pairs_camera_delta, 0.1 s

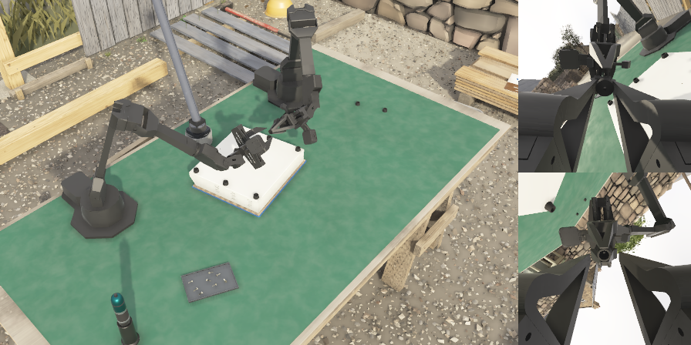R 27 -126 1738, 68 -49 54, -52 -84 -11, 34. L 48 -138 1756, -68 50 -54, -51 20 84, 18. Camera 1271, -1 -74 -67

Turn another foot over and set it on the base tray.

R: position x=+6 y=-5 z=+5 rotation rx=-0.1 ry=+0.1 rz=-0.1 grip=-1 | L: grip=-4
